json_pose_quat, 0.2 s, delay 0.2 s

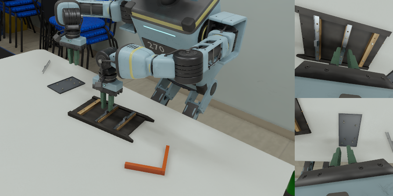R 394 -302 881, -1 0 -100, 27 -96 0, 19. L 474 -2 809, 1 0 -100, 17 -98 0, 22. Base. Camera 1208 744 1461, -69 -52 -50, -63 77 8
{"right": {"position": [0.394, -0.302, 0.881], "rotation": [0.001, -0.990, -0.139, 0.004], "gripper": 0.019}, "left": {"position": [0.474, -0.002, 0.809], "rotation": [0.000, -0.996, -0.088, -0.005], "gripper": 0.022}, "base": [0.000, 0.000, 0.000]}

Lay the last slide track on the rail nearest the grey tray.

{"left": {"position": [0.472, -0.001, 0.839], "rotation": [0.000, -0.996, -0.087, -0.004]}}
